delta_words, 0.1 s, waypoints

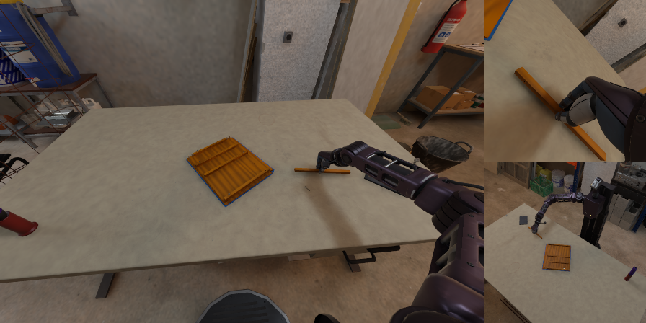R 325 521 467, 0 100 0, -8 0 100, 3, tips 12 28 105, 17 44 106, 3 45 105, -11 43 102, -24 41 92. Base. Head -5 45. Camera 546, 0 71 70, 100 0 0

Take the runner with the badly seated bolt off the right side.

R left 2 down 12 tipaway 0 close 3t500510497i500498499m500498499r501499500l500500500 B500500500 E497499
